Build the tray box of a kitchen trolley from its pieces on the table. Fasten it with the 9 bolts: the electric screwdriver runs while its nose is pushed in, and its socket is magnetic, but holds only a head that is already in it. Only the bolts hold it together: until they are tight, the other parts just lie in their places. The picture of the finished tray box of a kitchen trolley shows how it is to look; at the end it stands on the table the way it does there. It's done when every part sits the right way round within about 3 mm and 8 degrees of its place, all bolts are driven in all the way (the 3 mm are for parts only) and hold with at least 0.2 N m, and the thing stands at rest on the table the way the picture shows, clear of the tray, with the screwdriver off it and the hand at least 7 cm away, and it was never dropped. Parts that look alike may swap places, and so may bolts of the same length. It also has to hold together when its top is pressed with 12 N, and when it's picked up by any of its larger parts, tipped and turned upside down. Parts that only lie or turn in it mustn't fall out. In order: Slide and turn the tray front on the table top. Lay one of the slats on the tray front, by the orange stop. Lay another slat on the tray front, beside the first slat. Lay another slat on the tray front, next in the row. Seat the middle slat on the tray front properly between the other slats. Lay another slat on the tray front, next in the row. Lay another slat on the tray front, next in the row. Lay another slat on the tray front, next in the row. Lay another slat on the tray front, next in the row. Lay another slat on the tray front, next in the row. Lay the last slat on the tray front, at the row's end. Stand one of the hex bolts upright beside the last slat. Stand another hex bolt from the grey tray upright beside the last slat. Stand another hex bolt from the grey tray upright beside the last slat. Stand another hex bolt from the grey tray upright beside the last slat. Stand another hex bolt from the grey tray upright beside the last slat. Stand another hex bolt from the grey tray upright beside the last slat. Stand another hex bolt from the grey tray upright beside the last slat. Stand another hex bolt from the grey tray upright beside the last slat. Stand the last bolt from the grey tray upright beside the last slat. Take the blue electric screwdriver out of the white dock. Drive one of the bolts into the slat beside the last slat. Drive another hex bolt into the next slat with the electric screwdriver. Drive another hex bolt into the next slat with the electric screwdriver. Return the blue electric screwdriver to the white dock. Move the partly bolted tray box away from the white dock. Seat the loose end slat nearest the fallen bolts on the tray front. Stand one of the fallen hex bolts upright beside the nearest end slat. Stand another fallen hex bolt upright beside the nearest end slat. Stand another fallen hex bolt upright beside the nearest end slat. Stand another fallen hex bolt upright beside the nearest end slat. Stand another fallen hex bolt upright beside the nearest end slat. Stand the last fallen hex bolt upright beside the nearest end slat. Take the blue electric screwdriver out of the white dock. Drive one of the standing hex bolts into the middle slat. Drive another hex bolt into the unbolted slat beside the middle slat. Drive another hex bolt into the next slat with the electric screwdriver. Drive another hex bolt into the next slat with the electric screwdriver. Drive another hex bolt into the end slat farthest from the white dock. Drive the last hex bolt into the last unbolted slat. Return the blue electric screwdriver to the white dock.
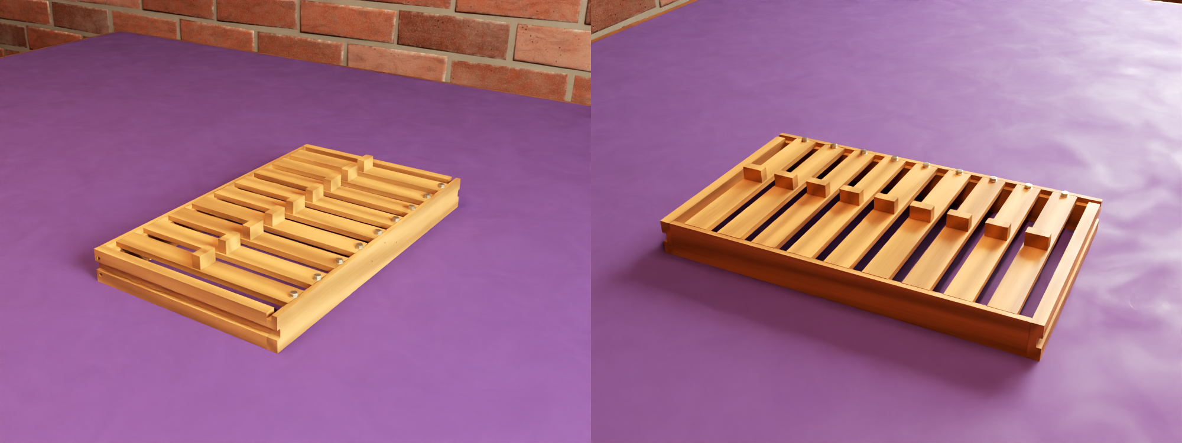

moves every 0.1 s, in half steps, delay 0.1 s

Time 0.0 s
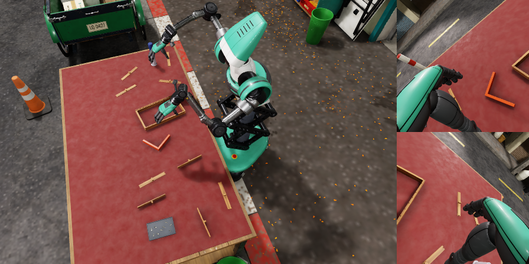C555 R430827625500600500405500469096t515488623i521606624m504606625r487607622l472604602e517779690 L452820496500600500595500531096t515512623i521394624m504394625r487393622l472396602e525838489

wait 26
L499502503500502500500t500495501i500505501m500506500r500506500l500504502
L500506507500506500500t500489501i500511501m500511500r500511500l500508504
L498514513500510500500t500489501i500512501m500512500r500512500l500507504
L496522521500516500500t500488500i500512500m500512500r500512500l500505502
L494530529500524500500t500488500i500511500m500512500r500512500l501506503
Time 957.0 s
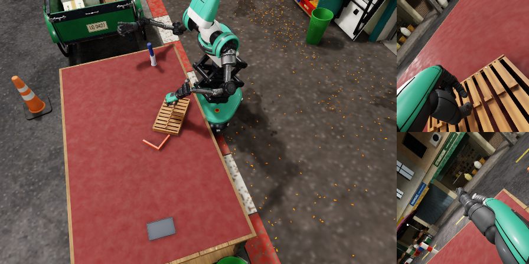C555 R360824697488496401401497512000t564596580i523580605m505584611r487578605l468568591e451874778 L451872563494600502597506478000t516466622i517446622m507457571r490460563l479461557e546859584

Lt499508502i498487503m500500502r500500502l500500502
Li498486504m500500505r500499504l500501502
Ll500501503
Lt500503501r500500502l500500502
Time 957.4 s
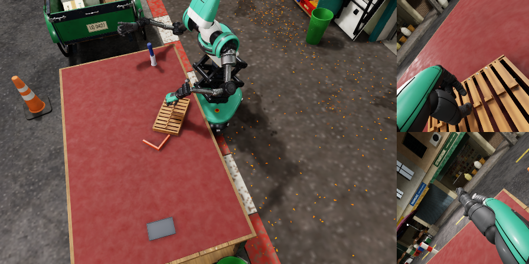C555 R360824697488496401401497512000t564596580i523580605m505584611r487578605l468568591e451874778 L451872563494600501597506478008t515470624i516436625m507457574r490460565l479461558e546859584

hold
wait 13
L500504500
L500516500501502502500
L501528502
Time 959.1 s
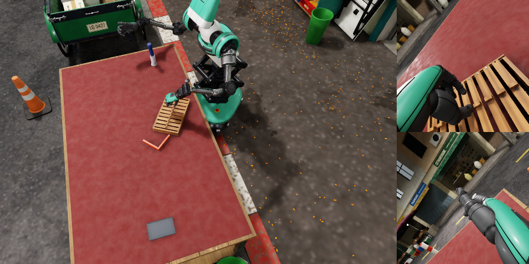C555 R360824697488496401401497512000t564596580i523580605m505584611r487578605l468568591e451874778 L451873563494600501597506478011t515472624i515435626m506457575r490460566l479461560e546859584

L502536503
L501536502
L503528501
L501520502
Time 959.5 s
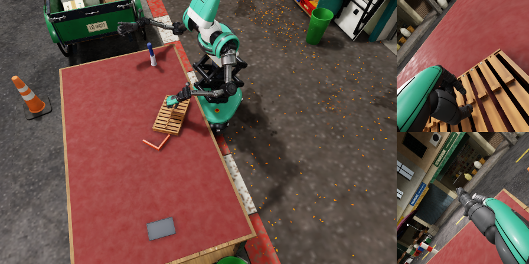C555 R360824697488496401401497512000t564596580i523580605m505584611r487578605l468568591e451874778 L451880563494600502597507477011t515472624i515435626m506457575r490460566l479461560e548862586

L500516500
L500514500
L501508502
L501504502
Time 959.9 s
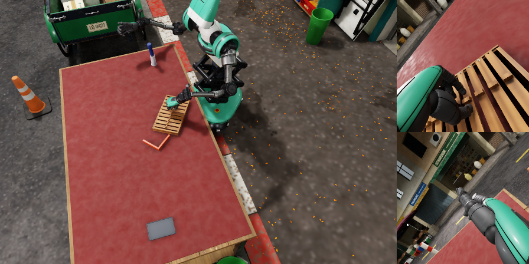C555 R360824697488496401401497512000t564596580i523580605m505584611r487578605l468568591e451874778 L451884563493600502597507477011t515472624i515435626m506457575r490460566l479461560e549863587

L502502499
hold
L500502500
hold
Lt500499500i500502500
Lt500496500i500505500
Li500505500
